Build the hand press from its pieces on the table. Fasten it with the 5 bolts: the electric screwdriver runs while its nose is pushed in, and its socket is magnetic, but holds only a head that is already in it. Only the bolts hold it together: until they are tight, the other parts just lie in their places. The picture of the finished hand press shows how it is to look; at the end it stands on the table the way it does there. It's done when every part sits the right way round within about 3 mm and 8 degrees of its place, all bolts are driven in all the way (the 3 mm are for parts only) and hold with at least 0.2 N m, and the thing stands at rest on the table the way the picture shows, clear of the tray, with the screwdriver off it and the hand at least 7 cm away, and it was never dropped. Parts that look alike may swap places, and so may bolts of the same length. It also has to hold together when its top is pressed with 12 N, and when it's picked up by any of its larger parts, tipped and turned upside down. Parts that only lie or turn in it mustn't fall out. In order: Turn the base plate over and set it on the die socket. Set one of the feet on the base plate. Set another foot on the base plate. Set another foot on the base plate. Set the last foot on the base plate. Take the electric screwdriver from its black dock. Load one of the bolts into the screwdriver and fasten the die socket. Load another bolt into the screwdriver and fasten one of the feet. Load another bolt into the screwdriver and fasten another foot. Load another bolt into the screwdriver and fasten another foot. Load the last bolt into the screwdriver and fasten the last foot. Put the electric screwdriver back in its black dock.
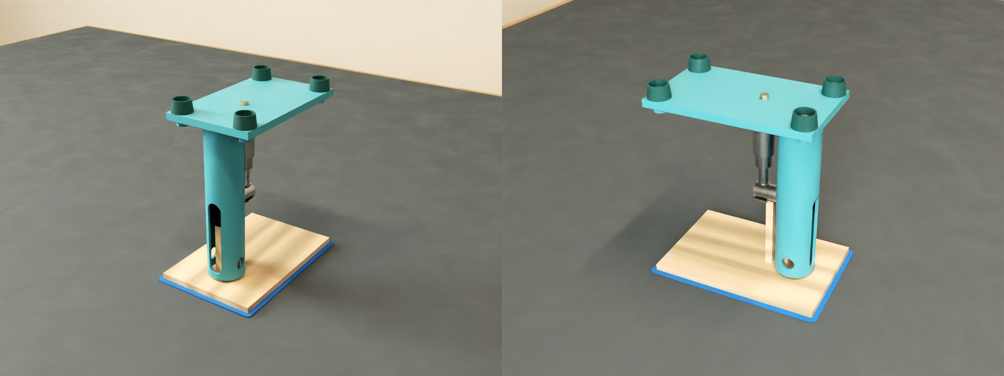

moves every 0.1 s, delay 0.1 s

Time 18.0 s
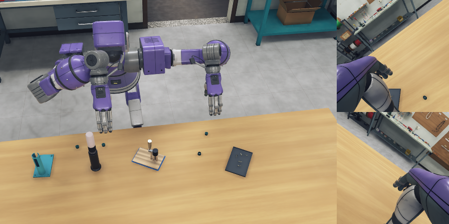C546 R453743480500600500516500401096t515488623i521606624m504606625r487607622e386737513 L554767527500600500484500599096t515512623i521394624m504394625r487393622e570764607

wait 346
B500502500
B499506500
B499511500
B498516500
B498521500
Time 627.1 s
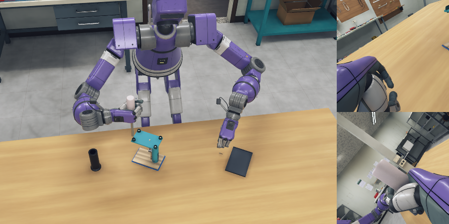C546 R482754514562497579579497438000t535563603i520537569m506536568r491532563e415787558 L571819510484599495522508597003t518466607i518440608m506457574r490460566e617780603

L518530500501499489500
L510522500501499492500
Ri501509487 L505515500501499495500
hold
L500502500
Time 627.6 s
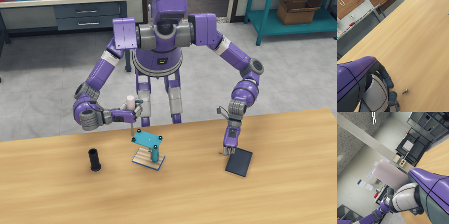C546 R482754514562497579579498438000t535563603i520537569m506536568r491532563e415787558 L579831510499600497521503598002t518466607i518440608m506457574r490460566e616783604

hold
hold
hold
Rm499510489
hold
hold
hold
hold
hold
Rm501510489
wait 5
Rr499509493 L498502500
L496504501
L493507503500499500500
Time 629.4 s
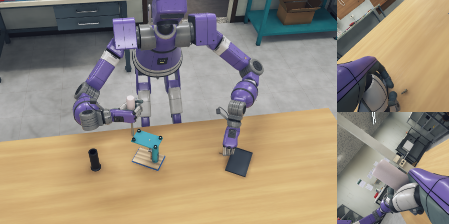C546 R482754514562497579579497438000t535563603i520537569m506536568r491533563e415787558 L578832510499600497521503598002t518466607i518440608m506457574r490460566e615783604

Ri502509488 L491509504500498500500
L492511503500498500500
L494510501
L498508500
L500505501
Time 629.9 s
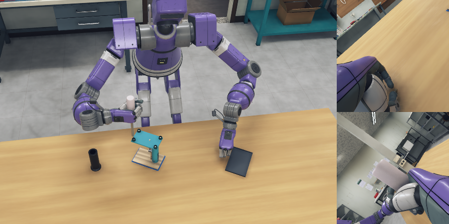C546 R482754514562497579579497438000t535563603i520537569m506536568r491533563e415787558 L575837511499600497519503598002t518466607i518440608m506457574r490460566e613786604

L500502501
Rr500509492 L500501500
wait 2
Ri501509487
Rm499509489
hold
L500501500
L500502500
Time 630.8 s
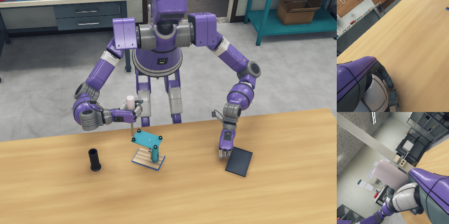C546 R482754514562497579579497438000t535563603i520537569m505536568r491533563e415787558 L575838512499600497519503598002t518466606i518441608m506457574r490460566e613787604

Rr499509491
L500502500i500501500
Rm500509488 L500503500t500497499i500503499m500500499r500500499
Lt501494497i501506497m500500497r500500497
Rr499509492 Lt501493497i501506497m500500497
Rm501510489 Lm500500497r500500497
Li500503499m500500497r500500497
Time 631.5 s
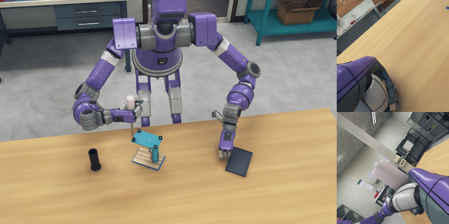C546 R482754514562497579579498438000t535563603i520537569m505536568r491532563e415787558 L575839511499600497519503598000t518460604i519446605m506457571r490460563e613787604

L500502501m500500497
Lt500497499i501504499m500500497r500500497
Lm500500497
Lm500500497r500499497
L500503501i500504499m500500497
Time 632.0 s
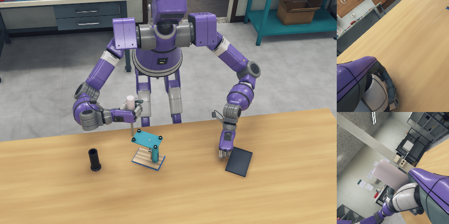C546 R482754514562497579579497438000t535563603i520537569m506536568r491532563e415787558 L575838511499600497519504598000t518460604i520446606m506457566r490460559e613787604

Lt500496499m500499498r500499498
Lm500499498r500499499
Lm500499499r500499499
Lm500499499r500499499
Rm500510489 Lr500499499
hold
Le490513504
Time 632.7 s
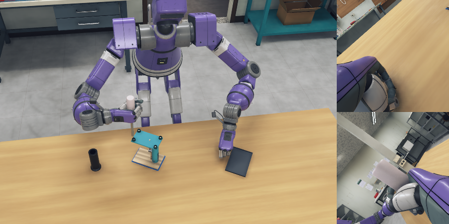C546 R481754515562497579579497438000t535563603i520537569m506536568r491532563e415787558 L575838511499600496519504598000t518460604i519446606m506455563r490457556e613787604

hold
Li501504498
hold
hold
hold
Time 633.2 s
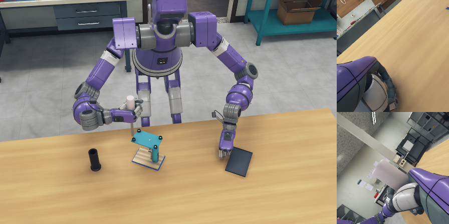C546 R481754515562497579579497438000t535563603i520537569m506536568r491532563e415787558 L575838511499600496519504598000t518460604i519446606m506455563r490457556e610790605

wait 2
R502499500 L500502501500500500500
R507498501m499510489 L500498501500500501500
R514497503500498500500 L500492501500500504500
R524495506 L500486501500501509500i500505498
R533493507500498500500 L499482501500502514500
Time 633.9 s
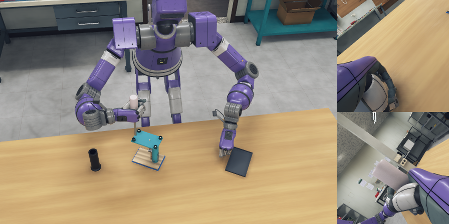C546 R486753515560496580580497440000t535563603i520537569m505536568r491532563e417787557 L575836512495600496519505598000t518459605i519446606m506455563r490457556e611790606

R538493508501497499500 L498482502500503519500t500496498
R542492508501497499500m500510489 L495483502499503523500t500495498i501506497
R543492508501497499500e520502489 L494485503498501524500
R542492508501497499500m501510489 L493485504498500524500
R542491509501497500500 L492485504499500524500
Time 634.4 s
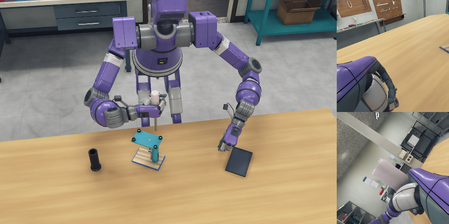C546 R507749520555493583583497444000t535563603i520537569m505536568r491532563e427789552 L571827513458591496519513597000t518460605i519447607m506455563r490457556e615786610

R541490509500498500500 L492485503499499524500
R541490509500498499500 L491487504498498524500
R541490509501497499500r499509493 L491487504498496524500
R540491510501497499500 L491487504498495524500
R541491510501498499500i502509488 L490487504498495524500
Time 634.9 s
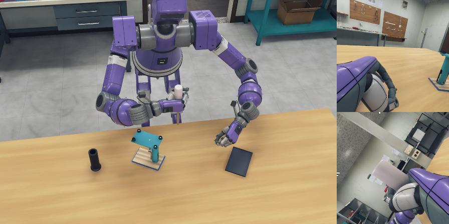C546 R529744525550490586586497450000t535563603i520537569m506536568r491533563e441789546 L565818515424564490507523597000t518459605i519447607m506455563r490457556e612791615

R542491510501498499500 L490487505498494523500
R541491509501498499500 L490487505498493523500
R539492508501498500500r500509492e527492493 L489487504498491523500
R533493507500498500500 L489488504499490522500
R523495505 L489488505499490521500
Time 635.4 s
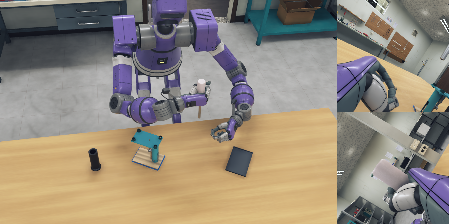C546 R550740529545487588589496454000t535563603i520537569m506536568r491533563e458787542 L559810516406527477483524596000t518459605i519447607m506455563r490457556e601802623

R514497503500499500500 L488487506499489521500t501495498
L487486507499487521500
Rr499509492 L488486506500487520500
R499500500499501500500 L489488505500488518500
R500500500 L490490504500489516500
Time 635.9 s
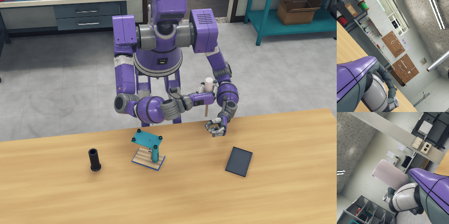C546 R556739531544487589589496455000t535563603i520537569m506536568r491533563e463785541 L553801519411491456455513588000t518459606i519447607m506455563r490457556e585811634

L493493503500492511500
Ri501509488m499509489 L495495502500495506500
L498498501500497503500
hold
hold
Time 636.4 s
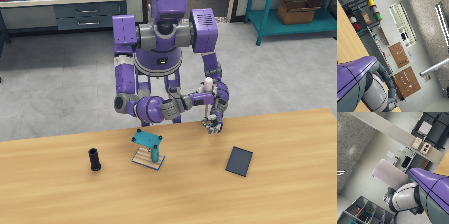C546 R556739531544487589589496455000t535563603i520537569m505536568r491533563e463785541 L551798520419478446444506582000t518459606i519447607m506455563r490457556e574815639

hold
Rm500509489
hold
Ri501509487
hold
Rm501509489 Le491502499
hold
L499500500
hold
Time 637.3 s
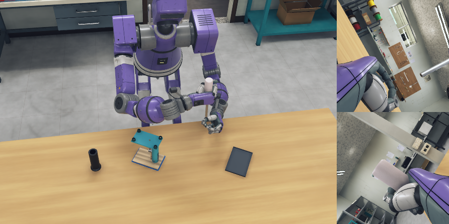C546 R556739530544487589589496455000t535563603i520537569m506536568r491533563e463785541 L551798520419478446444506583000t518459606i519447607m506455563r490457556e571816639

hold
hold
Rr499509491
hold
Rm500509489
hold
Rr499509492 Li501506496
hold
hold
hold
Ri502509487
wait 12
Rm499509489
hold
hold
Ri501509488
Rm500509489 L500499500500502500500
L501498500501505500500
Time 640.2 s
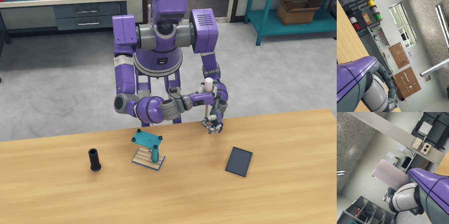C546 R556739530544487589589496455000t535563603i520537569m505536568r491532563e463785541 L551798520418478446444506583000t518459606i519447607m506455563r490457556e571816639

L501497500502510499500
L501494499503516499500
Rm501509489 L501491498504521499500
Rr500509493 L501491498504524499500
L501491499504525499500t501496498
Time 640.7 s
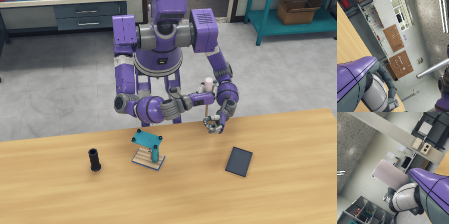C546 R556739531544487589589496455000t535563603i520537569m505536568r491532563e463785541 L551795520407482469468502595000t518459606i519447607m506455563r490457556e586811633

L502490499505526499500
L501490499505526498500
Rr499509492 L501491498505525498500
L500490498504522499500
L500488498503519499500
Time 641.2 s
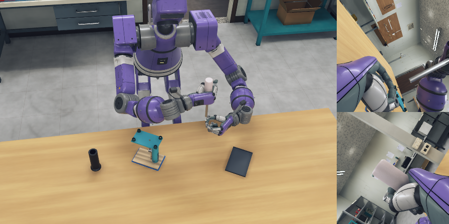C546 R556739530544487589589496455000t535563603i520537569m506536568r491533563e463785541 L551790521402484514515493599000t518459606i519447607m506455563r490457556e600803615

L500489498502514499500
L500492499501507499500
Rm500509489 L500495499501503499500
L499498500
hold
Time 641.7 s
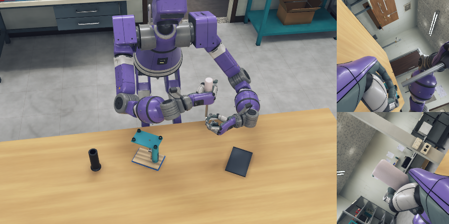C546 R556739531544487589589496455000t535563603i520537569m506536568r491533563e463785541 L551786521406484530532490594000t518459606i519447607m506455563r490457556e603798604

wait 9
Rm499509489
hold
hold
hold
hold
Rm500509489
hold
Ri502509487
Rm501509489 Li501506495
Rr499509491
hold
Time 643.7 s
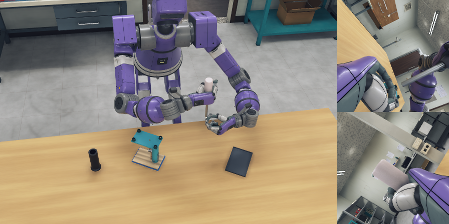C546 R556739530544487589589496455000t535563603i520537569m506536568r491533563e463785541 L551786521406485530532490594000t518459606i519447607m506455563r490457556e603798604

L500499500
L500498499
L500496498
Rr499509492 L499496498
L499495498
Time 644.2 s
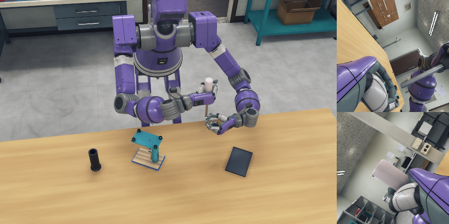C546 R556739530544487589589496455000t535563603i520537569m506536568r491532563e463785541 L551785520406485530532490594000t518459605i519447607m506455563r490457556e603798603

L499496499
L499497500
L499498500
Rm500509489 L500498500
L500498500
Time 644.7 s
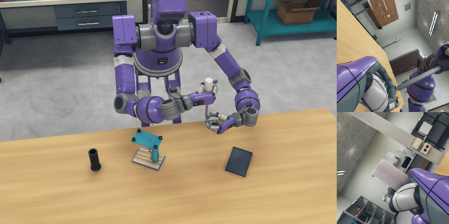C546 R556739530544487589589496455000t535563603i520537569m506536568r491532563e463785541 L550783520406485530532490594000t518459605i519447607m506455563r490457556e603797602

L500498500500502500500
L500498499501507500500
Ri501509488 L500499499501511501500
L500499499500513501500
L499500499500514501500t500494497i501504499
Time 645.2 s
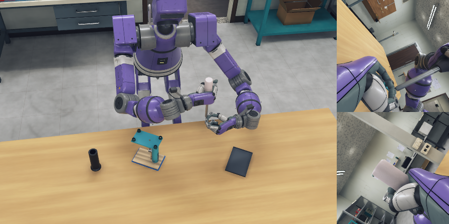C546 R556739530544487589589496455000t535563603i520537569m506536568r491532563e463785541 L550782520410483541543489590000t518459605i519448606m506455563r490457556e602796598

L499501499501514501500
L499500499501512501500
Rm499509489 L500499500499496500500t500494497i500505498
L501499501499491499500i500505498
hold
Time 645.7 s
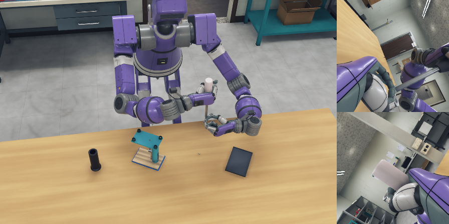C546 R555739530544487589589496455000t535563603i520537569m505536568r491532563e463785541 L550782520415482550552489585000t518458606i519448607m506455563r490457556e599794589

L500500500i501506497
hold
Rm500509489
hold
Rm501509489
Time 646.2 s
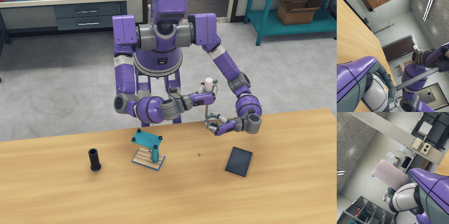C546 R556739531544487589589496455000t535563603i520537569m505536568r491532563e463785541 L550782520414483549551489585000t518459606i519449607m506455563r490457556e600795591

Lt500493496
Rr499509493
hold
Lt501493496
hold
hold
hold
hold
Ri501509487r500509492
hold
hold
hold
hold
hold
Rr499509492
hold
hold
hold
Rm500509489
Ri502509487
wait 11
Rm499509488
hold
hold
hold
Ri501509488
hold
Rm500509489
hold
hold
Rm501510489r499509491
hold
hold
Rr499509492
hold
hold
hold
hold
hold
hold
hold
Rm500510489
hold
hold
hold
hold
hold
hold
hold
hold
hold
hold
Rr500509493
hold
hold
hold
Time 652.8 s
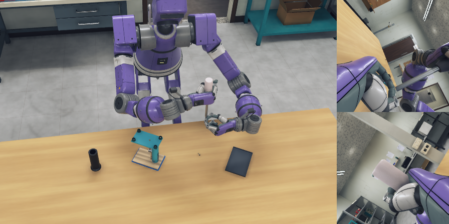C546 R556739530544487589589496455000t535563603i520537569m506536568r491533563e463785541 L550782520414483549551489585000t518458606i519449607m506455563r490457556e600795591

Rr499509492
Rm499510489
hold
hold
hold
hold
Rm500510489
hold
hold
Rm501510489
hold
hold
hold
hold
Ri502509487
hold
hold
hold
hold
hold
hold
Rm500509489
hold
hold
hold
hold
hold
hold
Rm499510489
Ri501509488
hold
hold
hold
hold
Rm500509489r499509491
hold
hold
Rm501509489
Rr499509492
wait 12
Rm500509489
hold
hold
hold
hold
hold
hold
hold
hold
hold
hold
hold
Rr500509493
hold
Rm499509489
hold
Rr499509492
hold
Rm500509489
hold
hold
hold
Ri502509487
Rm501509489
hold
hold
Ri501509487
hold
R500498500 L501501500
R499495501 L504503498501500500500
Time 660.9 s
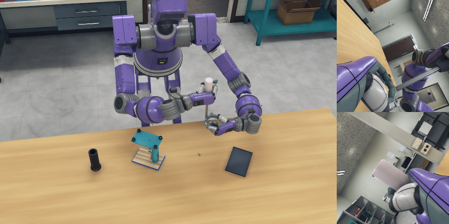C546 R556739530544487589589496455000t535563603i520537569m506536568r491533563e463785541 L550782520414483549551489585000t518458606i519449607m506455563r490457556e600795591

R496490501 L508505495502501499500
R489484502 L511506493506503497500
R481480504 L511507492511506495500
R472481506m500509489 L509508493516509492500t500497497i500502498m500500502r500501503
R465482508 L505508495518510490500t500503499i500496500m500501508r500503506
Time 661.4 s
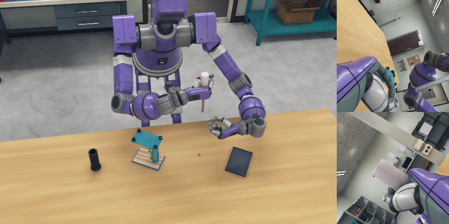C546 R550732532545487589589496455000t535563603i520537569m506536568r491533563e460783540 L555785517417481552555476580000t518458606i519449607m506455563r490457556e601792587

R462483508 L501509498519510489500t500507501i499492501r500501506
R461482508 L498510499520510488500t500507501m500501504r500501506
R462483507 L497510500520510488500m500500502r500501505
R462484507 L497511500519509487500m500500502
R461484508 L497512499518509485500r500500502
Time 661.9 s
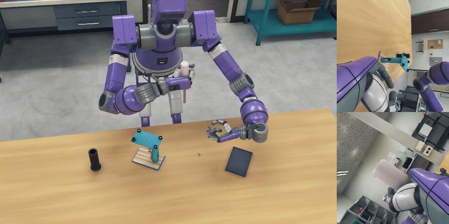C546 R529723536545487588589496454000t535563603i520537569m506536568r491533563e446783540 L556791516423477559559439553002t518465606i518441608m507456570r490460565e599783576

R463484508 L497511499517509484500m500500502
R464485508e475494504 L498511500517508483500m500500502
R467486508r499509491 L498511500516507482500
R477489505 L498511500515506482500m500500502
R488493502m499509489 L497511499514506481500e489481482
